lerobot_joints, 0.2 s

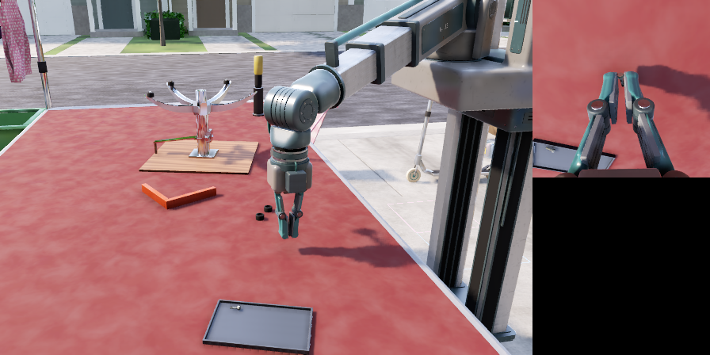R joints -37 77 112 112 0 -77 -57, 585 400 45, 0 1 -100, -100 -6 0, 6. Torso joints 694. Base. Camera 783 1169 456, -19 -91 -36, -98 20 0
{"j1.pos": -36.8, "j2.pos": 77.2, "j3.pos": 112.3, "j4.pos": 112.4, "j5.pos": 0.3, "j6.pos": -77.1, "j7.pos": -56.6, "grip.pos": 6, "t1.pos": 694.0, "forward.pos": 0.0, "left.pos": 0.0, "turn_left.pos": 0.0}

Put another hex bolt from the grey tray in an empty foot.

{"j1.pos": -34.9, "j2.pos": 76.5, "j3.pos": 99.4, "j4.pos": 99.4, "j5.pos": 0.2, "j6.pos": -76.7, "j7.pos": -81.2, "grip.pos": 0, "t1.pos": 694.0, "forward.pos": 0.0, "left.pos": 0.0, "turn_left.pos": 0.0}
